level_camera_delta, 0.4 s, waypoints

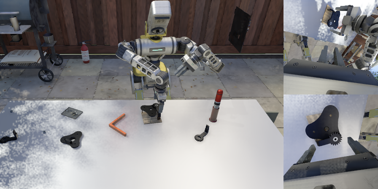R 104 829 1073, -4 99 16, -21 -17 96, 105. L 222 682 1185, -71 69 -13, -64 -71 -30, 21. Base. Camera 1685, 0 58 82, 100 -1 0

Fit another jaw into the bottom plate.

R452467552495456493500 L500500500500500500500 B500500500
